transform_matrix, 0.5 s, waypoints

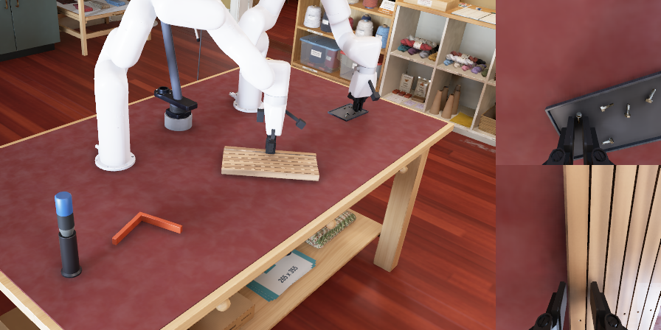R 377 68 48, 8 -10 -99, 64 -76 12, 30. L 379 641 29, -4 2 -100, -42 -91 0, 10. Camera 1329 -1255 915, -53 68 -51, 76 65 8
right matrix: 0.768 0.636 0.077 0.377 0.640 -0.762 -0.098 0.068 -0.004 0.125 -0.992 0.048; gripper: 0.030
left matrix: 0.907 -0.419 -0.044 0.379 -0.418 -0.908 0.023 0.641 -0.050 -0.003 -0.999 0.029; gripper: 0.010

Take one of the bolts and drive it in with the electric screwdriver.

right matrix: 0.768 0.636 0.079 0.377 0.641 -0.761 -0.097 0.068 -0.002 0.125 -0.992 0.048
left matrix: 0.907 -0.420 -0.043 0.378 -0.419 -0.908 0.022 0.641 -0.048 -0.001 -0.999 0.027; gripper: 0.006
